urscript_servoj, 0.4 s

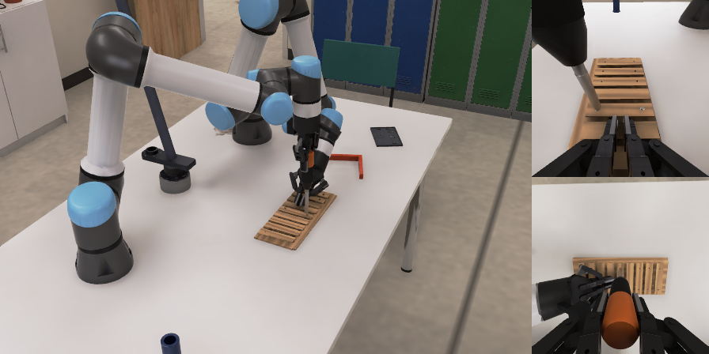R joints 34 14 96 111 91 35, 461 11 202, 3 1 -100, -2 -100 -1, 33. L joints 7 23 138 168 40 99, 428 54 40, -2 -77 -64, -100 2 0, 8. Camera 1014 -1300 1013, -40 76 -52, 89 45 -2
servoj([0.5962, 0.2431, 1.6787, 1.9352, 1.5801, 0.6126]) # right
rq_move(157) # right
servoj([0.1199, 0.4071, 2.4148, 2.9396, 0.6944, 1.7214]) # left
rq_move(230) # left

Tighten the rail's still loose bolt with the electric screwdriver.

servoj([0.6379, 0.1755, 1.7230, 1.9100, 1.5822, 0.6536]) # right
rq_move(211) # right
servoj([0.1257, 0.4231, 2.4125, 2.9553, 0.7092, 1.7297]) # left
rq_move(228) # left
